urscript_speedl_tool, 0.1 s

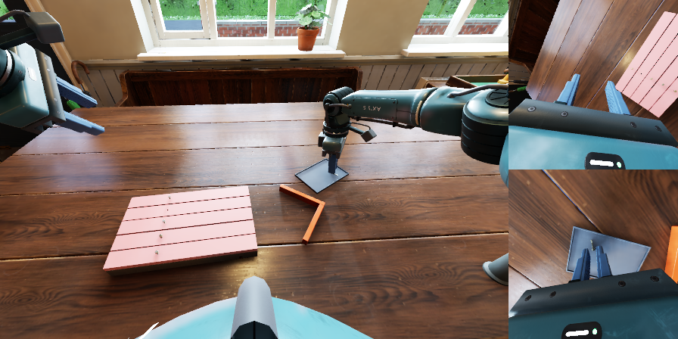R 247 420 478, 15 98 -9, -47 0 -88, 13. L -298 172 339, 11 77 63, 38 56 -74, 48. Base. Head 0 42. Camera 450, 0 67 74, 100 0 0

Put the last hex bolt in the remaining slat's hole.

speedl(in_tool([-0.003, 0.004, 0.035, 0.00, 0.00, 0.00]), a=5) # right
rq_move(225) # right
speedl(in_tool([0.000, 0.000, 0.000, 0.00, 0.00, 0.00]), a=5) # left
rq_move(143) # left
set_base([0.000, 0.000, 0.00])
set_head([0.00, 0.00])
